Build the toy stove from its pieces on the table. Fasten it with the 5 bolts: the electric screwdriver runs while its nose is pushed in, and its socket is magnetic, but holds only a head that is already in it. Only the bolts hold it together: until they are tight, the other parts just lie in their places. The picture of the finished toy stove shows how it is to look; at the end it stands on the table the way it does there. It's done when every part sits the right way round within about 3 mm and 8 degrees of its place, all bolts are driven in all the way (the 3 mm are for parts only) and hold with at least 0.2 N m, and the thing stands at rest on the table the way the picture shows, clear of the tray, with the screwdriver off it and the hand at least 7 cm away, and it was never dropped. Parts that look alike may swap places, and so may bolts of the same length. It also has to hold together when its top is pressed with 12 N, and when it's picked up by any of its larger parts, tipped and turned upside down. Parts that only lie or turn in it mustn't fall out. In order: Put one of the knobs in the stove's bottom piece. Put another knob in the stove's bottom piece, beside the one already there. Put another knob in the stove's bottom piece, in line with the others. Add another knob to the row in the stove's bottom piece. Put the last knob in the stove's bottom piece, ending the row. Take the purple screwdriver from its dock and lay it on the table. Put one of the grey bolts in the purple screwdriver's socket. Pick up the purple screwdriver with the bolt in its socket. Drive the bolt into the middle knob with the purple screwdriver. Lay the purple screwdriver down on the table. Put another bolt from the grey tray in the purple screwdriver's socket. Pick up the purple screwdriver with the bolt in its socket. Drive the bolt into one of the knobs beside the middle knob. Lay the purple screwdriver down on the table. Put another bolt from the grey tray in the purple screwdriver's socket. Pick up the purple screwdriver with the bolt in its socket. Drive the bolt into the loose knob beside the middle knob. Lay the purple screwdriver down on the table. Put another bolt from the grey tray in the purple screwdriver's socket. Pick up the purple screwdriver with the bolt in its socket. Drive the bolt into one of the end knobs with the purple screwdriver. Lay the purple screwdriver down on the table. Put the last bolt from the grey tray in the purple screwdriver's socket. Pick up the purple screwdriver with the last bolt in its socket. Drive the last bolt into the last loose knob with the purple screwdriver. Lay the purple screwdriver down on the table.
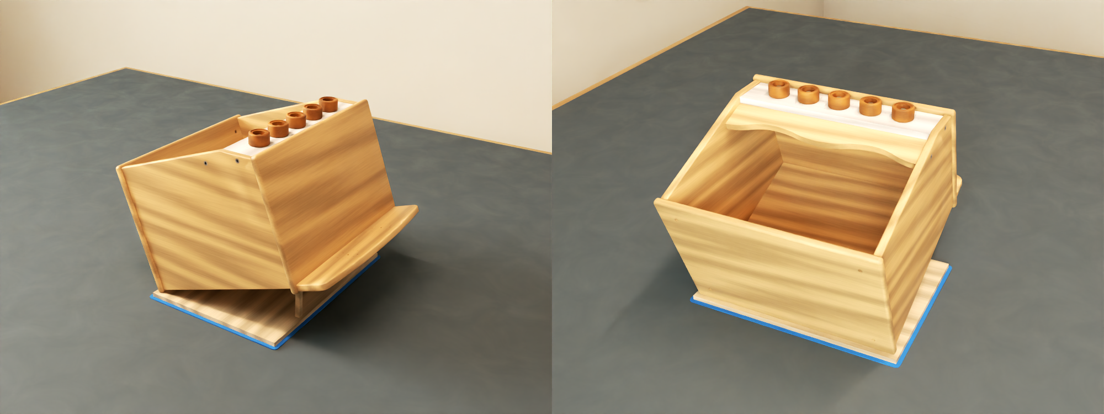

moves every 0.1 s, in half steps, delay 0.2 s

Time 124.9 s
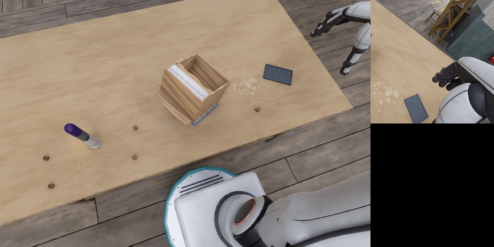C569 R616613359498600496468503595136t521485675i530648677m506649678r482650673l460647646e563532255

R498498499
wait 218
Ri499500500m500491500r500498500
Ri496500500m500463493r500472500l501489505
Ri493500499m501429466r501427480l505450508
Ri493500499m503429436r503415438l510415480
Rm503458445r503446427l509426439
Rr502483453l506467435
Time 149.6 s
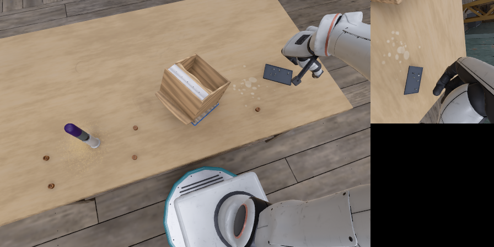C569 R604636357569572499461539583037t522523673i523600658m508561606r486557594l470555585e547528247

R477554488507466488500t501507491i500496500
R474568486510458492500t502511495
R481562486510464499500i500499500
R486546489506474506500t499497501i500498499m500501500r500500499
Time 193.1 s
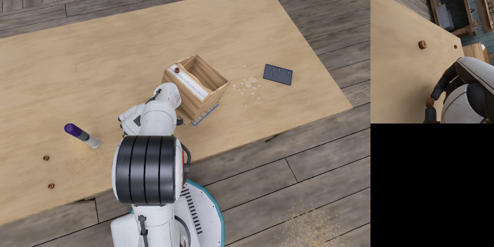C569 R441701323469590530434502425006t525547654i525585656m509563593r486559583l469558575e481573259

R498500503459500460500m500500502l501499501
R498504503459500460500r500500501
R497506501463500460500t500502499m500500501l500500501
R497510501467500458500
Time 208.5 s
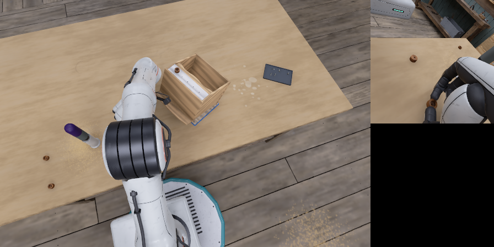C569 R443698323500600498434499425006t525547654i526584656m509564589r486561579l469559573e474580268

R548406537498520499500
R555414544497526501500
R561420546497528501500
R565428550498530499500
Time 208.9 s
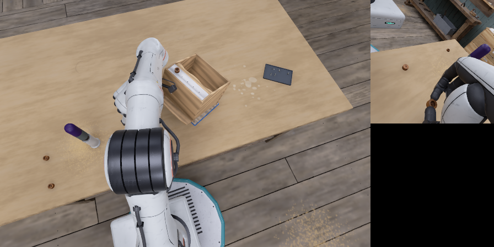C569 R450678329501600499427499432006t525547654i525584657m509564589r486561579l469559573e478575262

R569432555501534498500
R573438557500536500500
R573442557500536500500
R575448564501538498500
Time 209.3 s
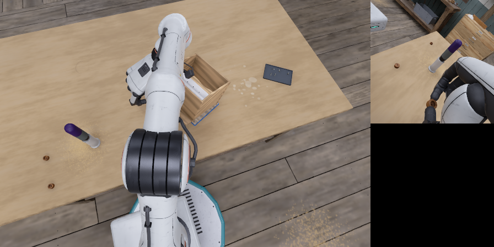C569 R463661340500600498413499451006t525547654i525584657m509564589r486561579l469559573e485575262

R577454565501538498500
R579464566500538500500
R582470568501538498500
R570490558501532498500
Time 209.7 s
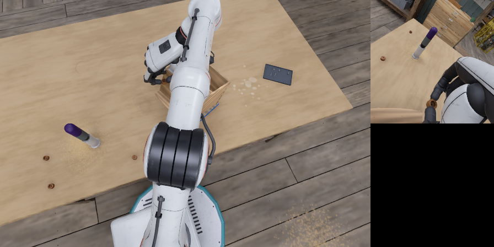C569 R479650354499600498403498476006t525547654i525584657m509564589r486561579l469559573e492579266

R552512542501522498500i501495497
R530520524501512498500
R511510509t500504499
R502500501504502498500
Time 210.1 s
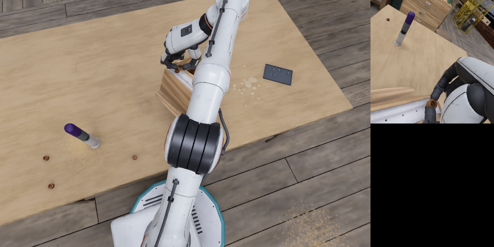C569 R494648366498600497400498499006t525547654i525584657m509564589r486561579l469559572e500587273

hold
R499498497t500505498
hold
hold
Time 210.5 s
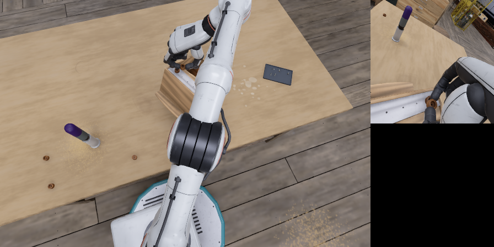C569 R495649368499600498400499501006t525546655i525584656m509564589r486561579l469559572e500587273

hold
hold
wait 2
R500504486
R500510474
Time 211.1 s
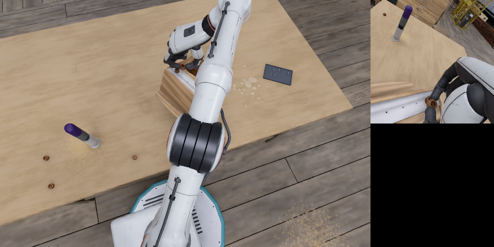C569 R495649368499600498400499501006t525546654i525584656m509564589r486561579l469559572e500587273

R499516471
R499518478
R499518487
R500516493
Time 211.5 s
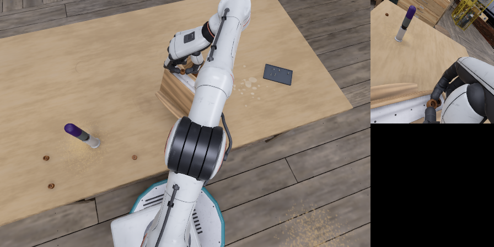C569 R495652363499600498400499501006t525546654i525584656m509564589r486561579l469559572e500584270

R499514497
R499508497
R499504497
Ri501496499
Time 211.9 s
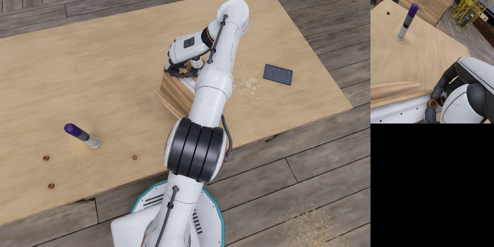C569 R495656362499600498400499501006t525547654i525584656m509564589r486561579l469559572e500583269

hold
hold
hold
Rt500504499
Rt500501500i500499500
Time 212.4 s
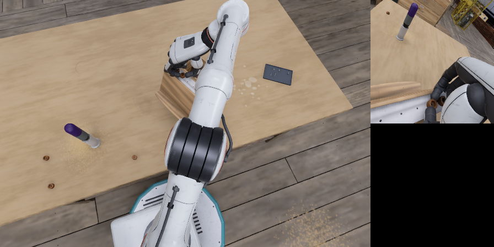C569 R495656362499600498400499501006t525546654i526584656m509564589r486561579l469559572e500583269

Rt500499500i500501500
hold
Rt500498500i500502500
Rt500497500i499503500
hold
Ri499503501
Rt501498501i500503501
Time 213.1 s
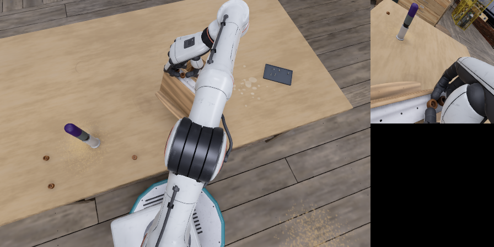C569 R496656362499600498400499501009t525544653i525585655m509564589r486561579l469559572e500583269

Ri500504502
hold
Rt500498501
Ri500504502
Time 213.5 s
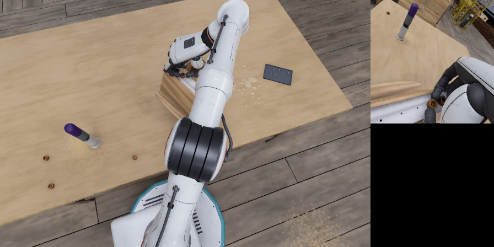C569 R496656362499600498400499501011t525543653i526586655m509564589r486561579l469559572e500583269

Ri499504502
Rt500498501
hold
Ri499504502
Ri499504503
hold
Rt499499502
Rt499499501
hold
Ri500504502
R497502498t500498501i500506502
R497486498t499497500
R495468497500498500500i499507501
R481458478502492501500t500500499
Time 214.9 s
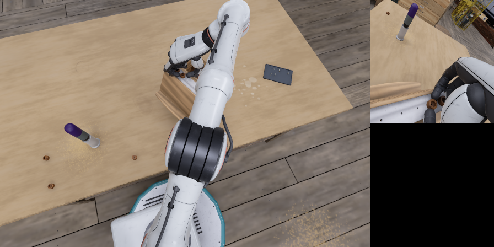C569 R496656362498600498400498501012t525542654i525588657m509564589r486561579l469559572e500583269

R466464457504484500500t501502500i500500499m500499505r500498503l500499502
R452486437507472504500t500502500i500497499m500498510r500497509l500499505
R442506423508462505500m500497511r500499507l501496506
R438522418507456507500m500500509r500499504l501498507
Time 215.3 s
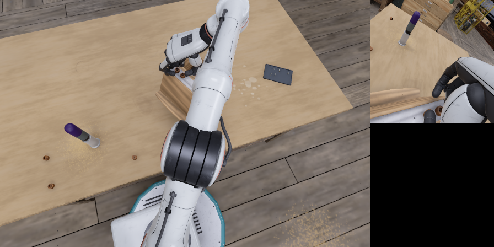C569 R492649358498600500400498495017t525541654i524594657m509563590r486560580l469559573e498579265

R436528415509454508500m500501506r500500503l500500504
R436534415509454508500r500501504l500501504
R436536415509454508500r500500503
R437540416507454507500m499500501r500500503
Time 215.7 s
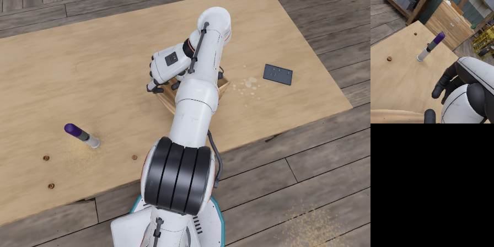C569 R479653342493600506406496465014t524542654i524592657m509562603r486558588l469556581e492572255

R441542418507454507500l501499501
R441544421506454509500m500500501r500499502l501499501
R441546421506456509500r500499502l501499501
R440550422507456507500
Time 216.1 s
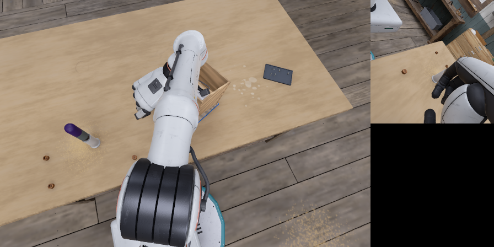C569 R466662324486598511424496435014t524542654i525592657m509562605r486558592l469556584e486567247

R444552424507458507500
R444556424507458507500
R445560425507460507500
R449560430507464507500
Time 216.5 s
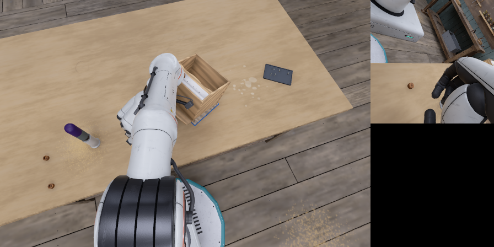C569 R453673308477597511449498414014t524542654i525592657m509562605r486557594l470555585e481565242

R452564437506468506500
R465558454504478505500
R479552470501488503500
R491530487
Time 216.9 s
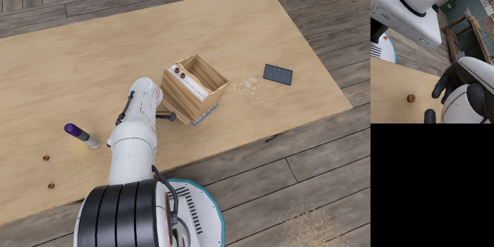C569 R441686293470595510474502403014t524542654i525592657m509562605r486557594l470555585e477564241

R498510496
R501498498
hold
hold
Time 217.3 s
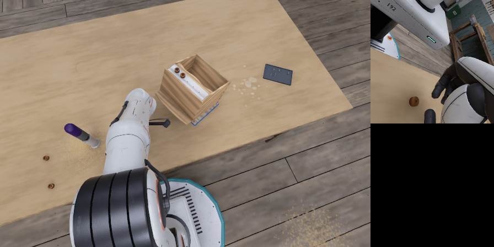C569 R438694289469595509480502402014t524542654i525592657m509562605r486557594l470555585e475566244

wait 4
R501500498502498501500
R504502498504498509500
R508506498504500519500
R513510499507502530500
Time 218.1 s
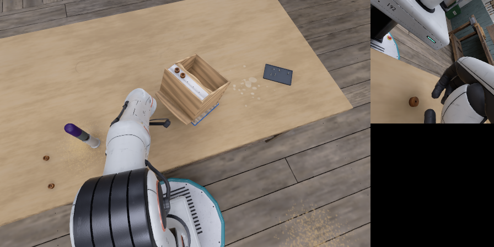C569 R438694289469595509480502402014t524542654i525592657m509562605r486557594l470555585e475566244

R515514498509500539500
R517516496509500541500
R517518496509500541500
R512516496508500536500
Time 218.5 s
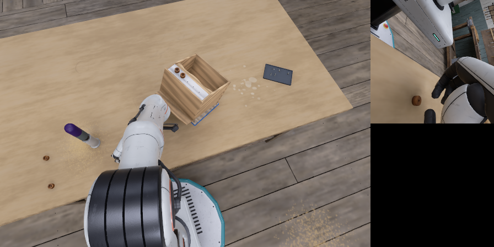C569 R440696289449585513479503402014t524542654i525592657m509562605r486557594l470555585e479566246

R508512498506500528500
R504516498505500515500
R501522498
R501520498500500500500
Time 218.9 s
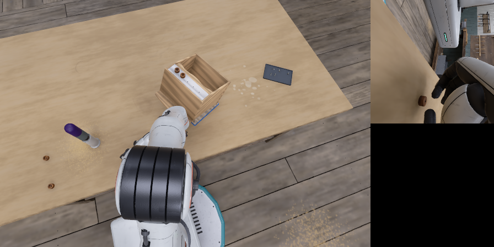C569 R443699289428567517479502402014t524542654i525592657m509562605r486557594l470555585e485571255

R500516500t500502501i500497500
Rt500504501i500495500
R501502498i501495500
Rt501504500i501494500
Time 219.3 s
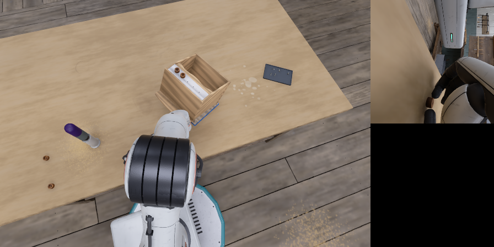C569 R443703289426565518479502402013t524542654i525591657m509562605r486557594l470555585e486573259

Ri501494500
Rt501503499i501494499
Rt501503500i501493499
Rt501499499i501497498
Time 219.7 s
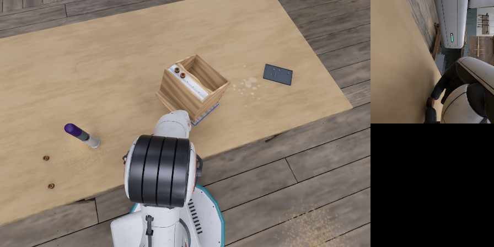C569 R443704288427566517479502402007t524546655i525587658m509562605r486557594l470555585e486573259

Rt501501498i501495497m500500497r500500497l500501498
Rt501503498i502493496m500499495r500500496l501500496
Ri501494498r500500496l501501496
Rm500500495r500500496l501501496
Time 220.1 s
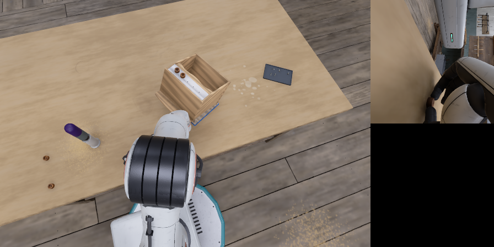C569 R443704288427566517479502402006t524547654i525586657m509562605r486557593l470556584e486573259

R500500500499500497500m500500495r500500496l501501496
R499496502499500487500i501496499m500500496r500501496l500501497
R499490502494500475500t500502499i500497499m500500496r500501496l500500497
R497486501494500465500m500501496r499501496l500501497
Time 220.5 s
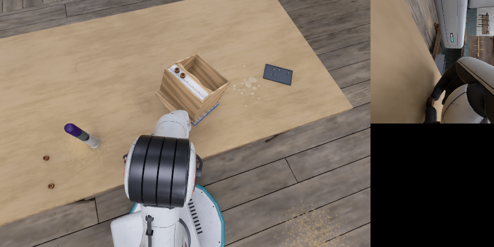C569 R443704288427566517479502402005t524547654i525585656m509562598r486557587l471557579e486573258

R496486500491500459500t500502500i500498499r499501498l500501498
R496490500489500453500m500501500r499502499l500501500
R496492500489500450500r500501501l500500501
R496494500486500447500m500500502
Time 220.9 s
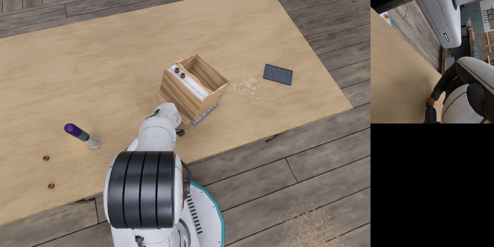C569 R443702289442580515479503402006t524546654i525584657m509562593r486558583l470558575e480569251

R494496501484498447500m500500502r500500501l501499501
R494500501484498447500r500500501l501499501
R496502502486500447500m500500501r500500501
R497504501489502446500m500500501
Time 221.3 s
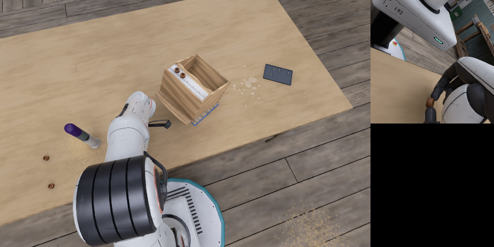C569 R442701289482598504481501402006t524546655i525585657m509562594r486559584l469558576e472568250

R498508499493500448500r500500501l500500501
R497510498493500451500
R497510498494500456500m500500501
R498510499493500462500
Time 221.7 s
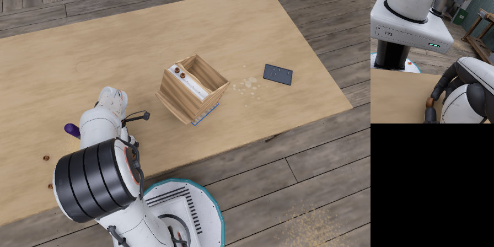C569 R441702289522598496481500402006t524546655i525585657m509562596r486559585l469557577e461574256

R500510500495500471500t500502499i500499500
R502506501496500483500t500501500
R501502498t500499500i500501500m500500499
Rt500498500
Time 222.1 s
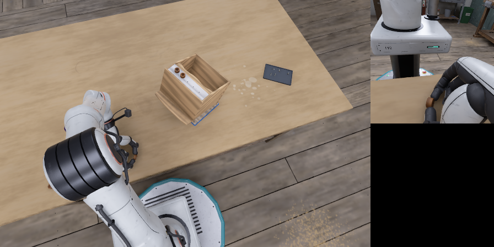C569 R441704289549587492481501402006t524546655i525585657m509562596r486559586l469557578e452582263

R502500497502500501500t500497500i500502499
R503500499t500497500i500503500
Rt499495501i499505500
Rt499495500
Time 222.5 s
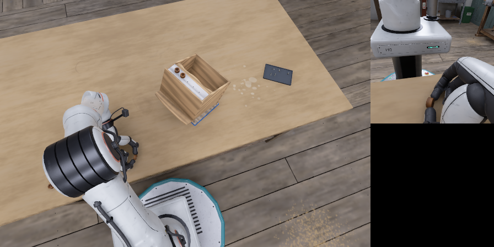C569 R441704289551586492482501402008t524545654i525586657m509562595r486559586l469557578e451583264

Rt499495500
hold
Rt500497501
hold
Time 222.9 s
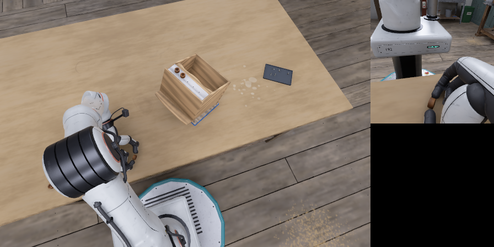C569 R441704289551586492482502402015t524540654i525590656m509562595r486559586l469557578e451583264

Rt500499501
Rt500500501
hold
hold
Rt500501501
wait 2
R502500497501500503500
R504498498502500515500t500501501
R507496497505500529500
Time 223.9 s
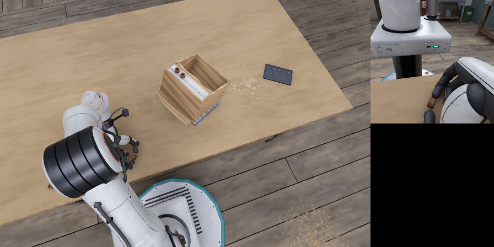C569 R441704289551586492482502402016t524540655i524591656m509562595r486559586l469557578e451583263

R507496497507500538500
R507494497507502542500t499500500
R506494499505502548500
R508494498507500552500t499500499m500500502r500500501l500500501
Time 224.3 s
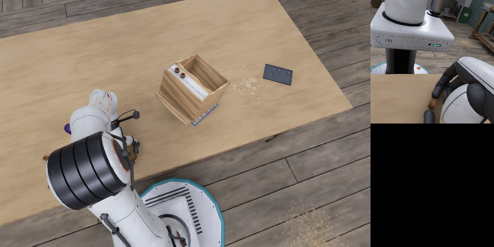C569 R441704289531595496481502402015t525541655i524591656m509562595r486559586l469557578e457577259

R508496498511500554500t500501499m500500506r500500503l501499503
R508496498515500555500m500499507l501498504
R508498498517500556500m499500506r500500503l501498504
R509498496515500555500r500500503l500500503
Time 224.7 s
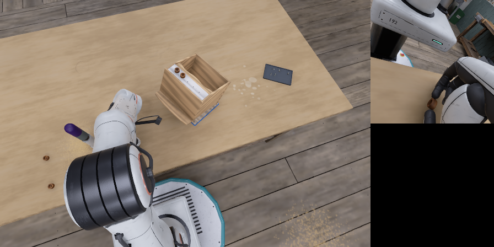C569 R442703289492600502480500402014t524541655i524591656m509562600r486559588l470557580e468571253

R508500498514500553500m500500503r500500503l500500502
R507500497511500550500m500500502r500500503l500500502
R507502497511500547500r500499502
R506504499509500541500
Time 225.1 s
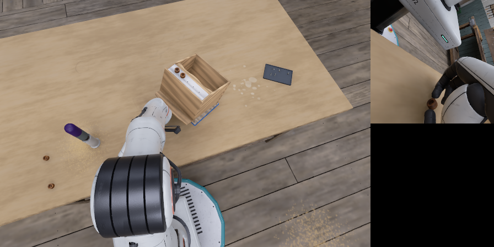C569 R443703289457590511479502402014t524541654i524592657m509562604r486558591l470556583e478568250

R504504500508500536500r500499501
R504502498506500528500t500504500i500496500
Rt501505500i501495500
R499500497502500504500i501495500
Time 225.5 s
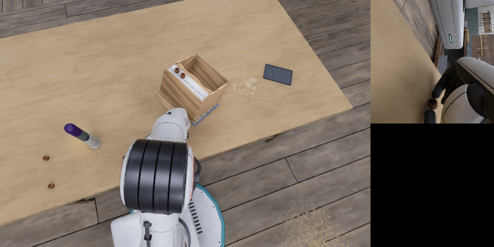C569 R444704289429569517478502402014t524541654i524592657m509561605r486557594l470555585e485572257

Rt500503500i501495500
Ri500495500
Rt500498500i500499499
Rt500499499i500498498m500500498r500500498l501500498
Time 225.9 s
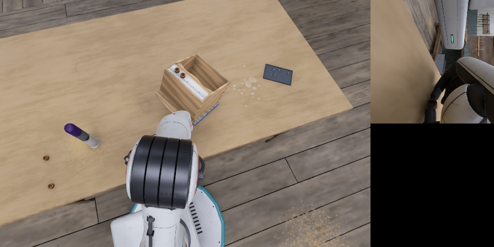C569 R444704288427565518478503402006t524546655i525586657m509562605r486557594l470555585e487573258

Rm500500496r500500496l501501497
Rt500503499i500497499m500500495r500500496l501501496
Ri500498500m500500496r500500496l500501497
Rm500500496r499501497l500501497
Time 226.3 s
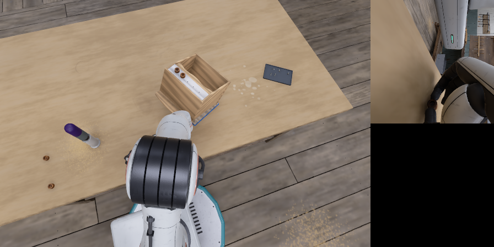C569 R444704288427566518478503402007t524545654i525585656m509562602r486557591l470556582e487573258

Rr499501497
Rt501502500
hold
hold
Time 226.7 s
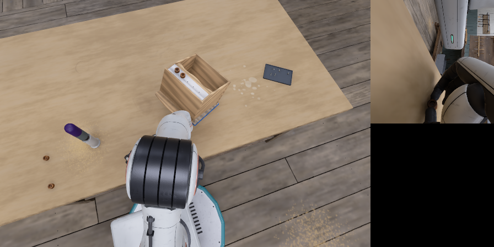C569 R444704288427566518478503402006t524546654i525585656m509562597r486558587l470557579e487573258

hold
R500498500499500494500
R498492499495500482500
R498488499493500470500
